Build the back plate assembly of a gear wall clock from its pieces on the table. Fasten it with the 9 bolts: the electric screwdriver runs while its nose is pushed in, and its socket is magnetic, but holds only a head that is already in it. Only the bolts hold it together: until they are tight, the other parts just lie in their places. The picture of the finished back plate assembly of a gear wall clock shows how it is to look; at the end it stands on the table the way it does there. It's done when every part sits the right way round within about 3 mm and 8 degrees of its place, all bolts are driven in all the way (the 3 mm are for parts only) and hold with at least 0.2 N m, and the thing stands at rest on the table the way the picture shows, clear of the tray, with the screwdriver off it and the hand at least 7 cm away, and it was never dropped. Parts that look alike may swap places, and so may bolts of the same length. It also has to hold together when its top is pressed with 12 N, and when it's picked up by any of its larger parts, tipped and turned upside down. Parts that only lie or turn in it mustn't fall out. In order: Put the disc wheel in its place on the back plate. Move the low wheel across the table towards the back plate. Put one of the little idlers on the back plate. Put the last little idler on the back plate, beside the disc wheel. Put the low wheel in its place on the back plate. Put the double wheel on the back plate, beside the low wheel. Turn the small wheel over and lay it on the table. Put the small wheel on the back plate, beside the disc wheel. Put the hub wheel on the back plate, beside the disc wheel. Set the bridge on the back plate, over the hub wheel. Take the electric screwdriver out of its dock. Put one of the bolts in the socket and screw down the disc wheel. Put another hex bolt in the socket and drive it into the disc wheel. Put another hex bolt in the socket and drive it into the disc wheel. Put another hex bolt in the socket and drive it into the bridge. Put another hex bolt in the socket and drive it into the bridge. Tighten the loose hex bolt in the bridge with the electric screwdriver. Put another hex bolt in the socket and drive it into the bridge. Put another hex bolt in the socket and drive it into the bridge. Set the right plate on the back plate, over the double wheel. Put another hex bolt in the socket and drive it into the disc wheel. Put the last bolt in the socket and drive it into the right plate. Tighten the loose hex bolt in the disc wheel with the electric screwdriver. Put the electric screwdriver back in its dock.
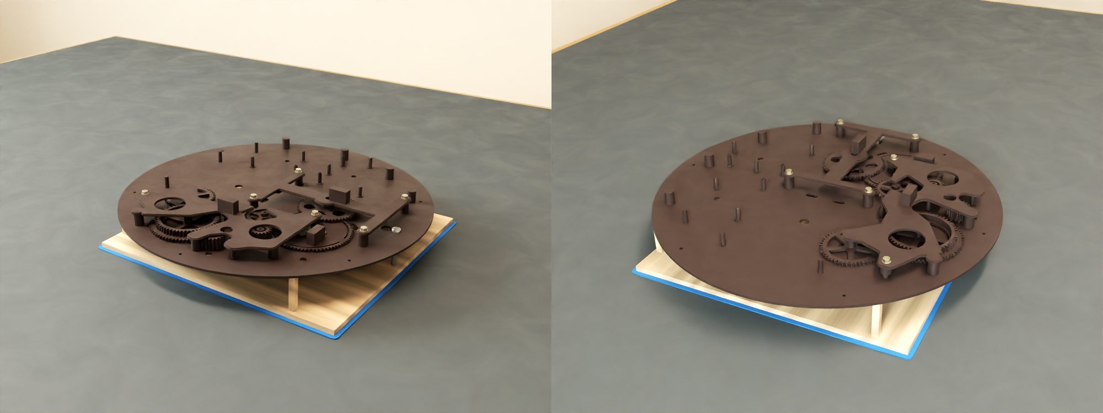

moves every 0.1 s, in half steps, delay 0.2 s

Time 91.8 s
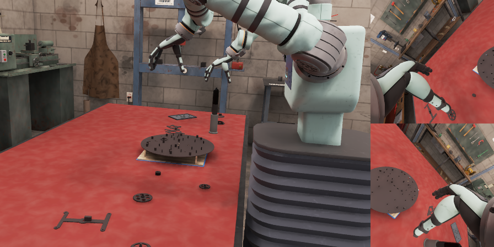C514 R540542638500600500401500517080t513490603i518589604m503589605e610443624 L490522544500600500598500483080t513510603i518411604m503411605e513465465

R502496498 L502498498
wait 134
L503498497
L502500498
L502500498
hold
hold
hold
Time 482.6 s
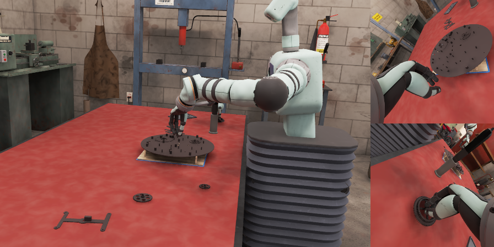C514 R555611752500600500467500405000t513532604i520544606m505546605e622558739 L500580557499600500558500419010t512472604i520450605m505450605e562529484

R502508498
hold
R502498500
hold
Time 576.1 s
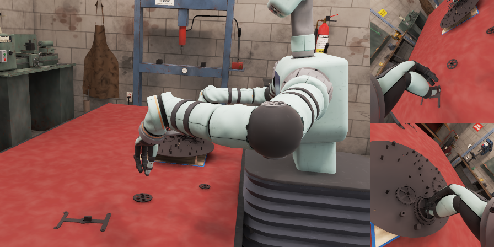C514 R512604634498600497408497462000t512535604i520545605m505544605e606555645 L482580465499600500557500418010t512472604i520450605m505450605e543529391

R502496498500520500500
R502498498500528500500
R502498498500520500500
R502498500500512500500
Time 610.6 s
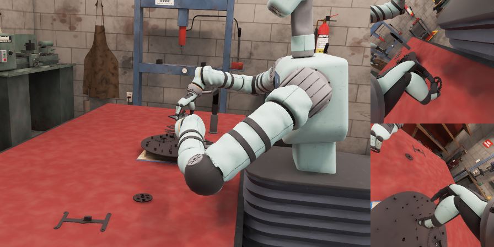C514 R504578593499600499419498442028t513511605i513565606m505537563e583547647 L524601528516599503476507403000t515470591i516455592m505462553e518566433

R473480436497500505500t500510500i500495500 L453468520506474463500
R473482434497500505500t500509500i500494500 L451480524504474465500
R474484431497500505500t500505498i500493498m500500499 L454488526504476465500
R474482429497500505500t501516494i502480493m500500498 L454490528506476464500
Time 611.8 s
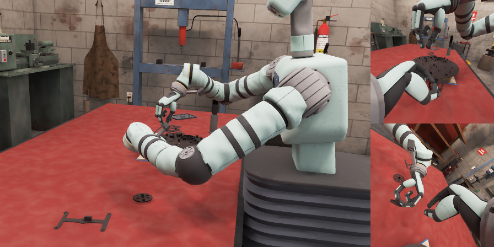C514 R487572555492600495419490442003t513528604i513551605m505537562e549556628 L494591545573555540542509410000t515470591i516456591m505462553e514568448

R497524492 L467492520504480475500
R499520496 L474494516503484481500
R504514497 L484496511502488486500
R504506499
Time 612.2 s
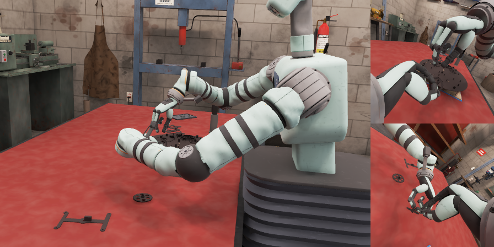C514 R485578553491599494419489442005t513527604i513552605m505537562e550560625 L486590550576538552556502417000t515470591i516456591m505462553e514569454

hold
L502498500500498500500
hold
hold
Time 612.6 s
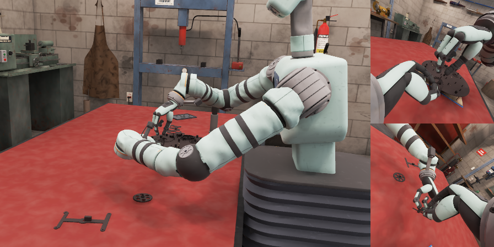C514 R486579553491599494419489442005t513527604i513552605m505537562e550560625 L485590551576535555558500419000t515470591i516456591m505462553e514569455

hold
Lt501494496
hold
hold
hold
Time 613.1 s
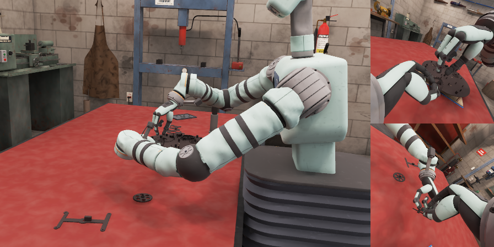C514 R486579553491599494419489442005t513527604i513552605m505537562e550560625 L485590551576535555559500419000t515470591i516456591m505462553e514569455

hold
Lt501494497
hold
hold
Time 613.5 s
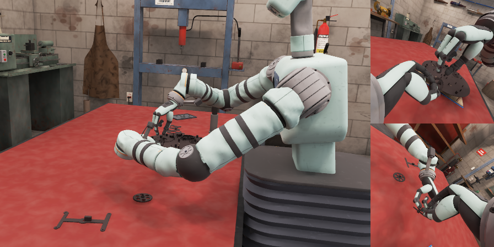C514 R486579553491599494419489442005t513527604i513552605m505537562e550560625 L485590551576535555559500419000t515469590i516455591m505462553e514569455

hold
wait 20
R502498500498500502500
R508500501492498511500
R512504502485496521500e552546506
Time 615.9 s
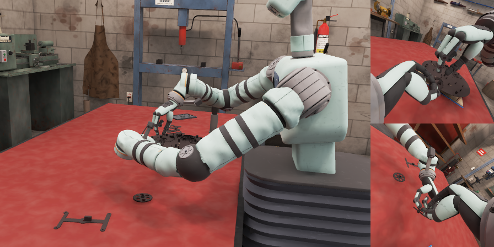C514 R486579553490599494419489442005t513527604i513552605m505537562e551561625 L485590551576535555559500419000t515469590i516455591m505462553e514569455

R515506506482496525500
R513508506480496528500
R513510506481496530500
R511510504482496527500
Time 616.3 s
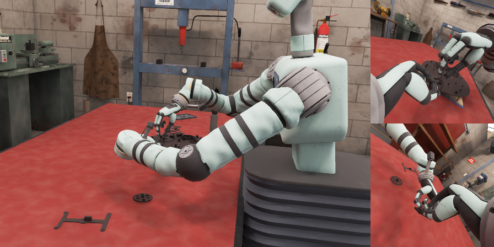C514 R487580553476595483424470443005t513527604i513552605m505537562e563570627 L485590551576535555559500419000t515469590i516455591m505462553e514569455

R509514503484498525500
R506516499487498520500
R501514496
R497510494496500503500
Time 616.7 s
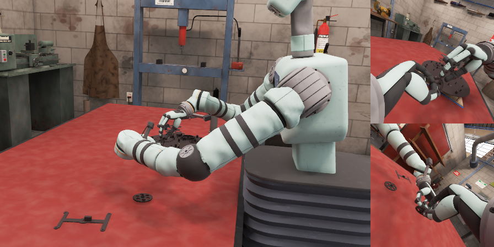C514 R489583554459586470433449446005t513527604i513552605m505537562e576578626 L485590551576535555559500419000t515469590i516455591m505462553e514569455

R497504496
R500498498500500500500 Lt502494497
hold
Rt500503500i500499500
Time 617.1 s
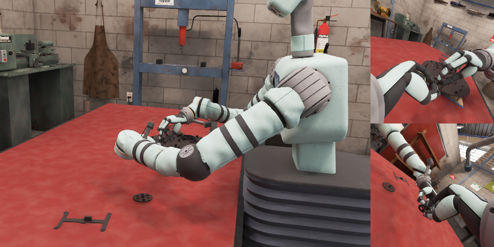C514 R488585553456584468435446447005t513527604i513552605m505537562e576579626 L485590551576535555559500419000t515469590i516455591m505462553e514569455

Rt500505500i500497500
hold
R502498498t499505500i500496500
Rt499504500i500496500
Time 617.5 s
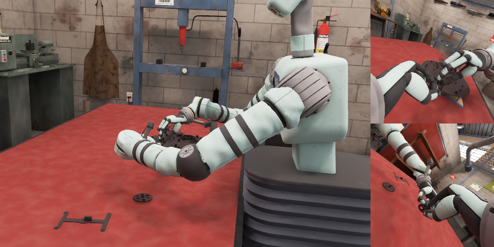C514 R488585553456584468435446447001t513530604i513550605m505537562e576579626 L485590551576535555559500419000t516469590i516456591m505462553e514569455

Rt500504500i501496500
Rt500504500i500496500
Rt500501500i500499500 Li501506497
Rt501505498i501496498m500500499
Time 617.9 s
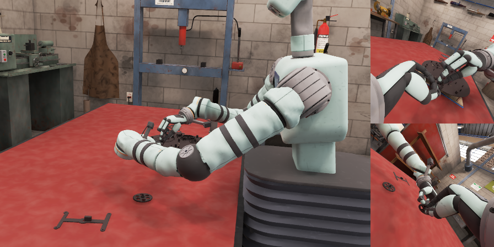C514 R488586553456584468435446447000t512534605i514546605m505537562e576579625 L485590551576535555559500419000t516469590i516456591m505462553e514569455

Rt501508497i501492497m500500497
Rt501508497i501493497 Lt500494497
Rt500508497i501492497m500500497
Rm500500497 Li500506496
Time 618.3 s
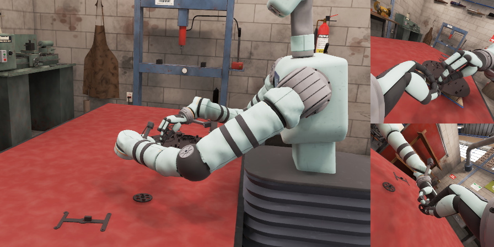C514 R488586553456584468435446447000t513535604i514546605m505537560e576579625 L485590551576535555559500419000t516469590i517456592m505462553e514569455

hold
Rm500500497
hold
Rm500500498 Li501505497
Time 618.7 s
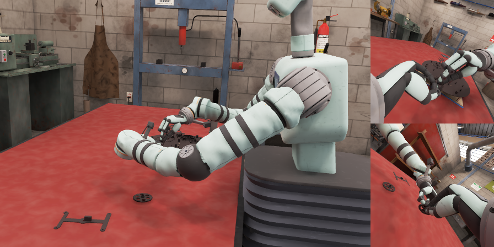C514 R488586553456584468435446447000t512535604i514545605m505537557e576579625 L485590551576535555559500419000t516470590i516456591m505462553e514569455

Rm500500498
Rm500500498
hold
Rm500501498 Lt500495498i500504498
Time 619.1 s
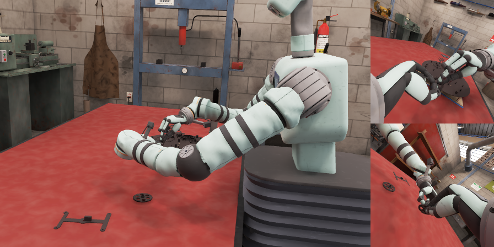C514 R488586553456584468435446447000t512535604i514545605m505537555e576579625 L485590551576535555559500419000t516470591i516456591m505462553e514569455

Lt500499499i500501499
Lt500501500i500499500
Lt500502500i500498500
Rt501507498 Lt500503500i500497500
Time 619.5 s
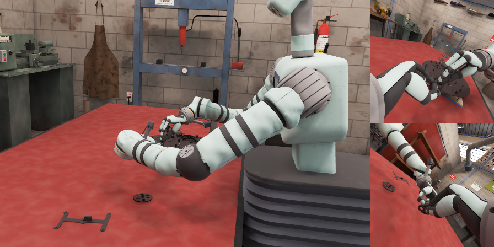C514 R488586553456584468435446447000t512535604i514545605m505538553e576579625 L485590551576535555559500419000t516470591i516456591m505462553e514569455

Lt499506500i499492500m500501503
Lt499504500m500500505
Rt502508497 Lt499502500m500500505
L500494498m500500505
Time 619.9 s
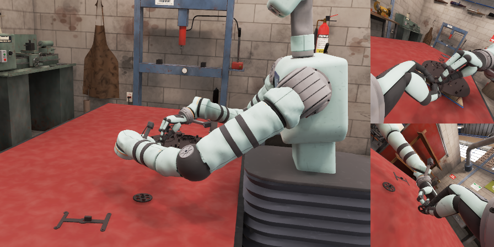C514 R488586553456584468435446447000t512535604i514545605m505538552e576579625 L485590551576535555559500419004t515474590i516450591m505463554e514569455

L493492493m500500504
L485490484m500500504
L474486478
L467482475
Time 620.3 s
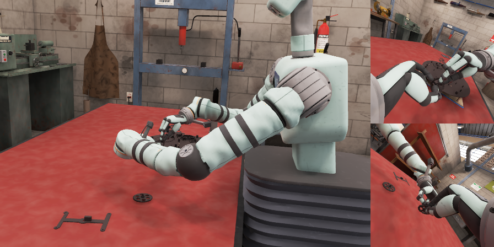C514 R488586553456584468435446447000t512535604i514545605m505538552e576579625 L483589550576535555559500419007t514475590i515447591m505463560e514568455

L467482475
L474484478
L486490486
hold
